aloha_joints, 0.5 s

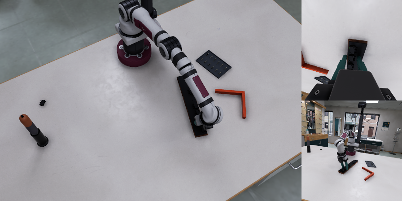R joints -2 75 38 -22 102 -16, 493 54 30, -31 17 -94, -31 -95 -7, 32. Camera 888 -409 1184, -44 25 -86, 50 86 -1
[-0.027, 1.308, 0.661, -0.392, 1.787, -0.271, 0.40]

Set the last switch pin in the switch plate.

[-0.006, 1.214, 0.786, -0.380, 1.739, -0.264, 0.40]
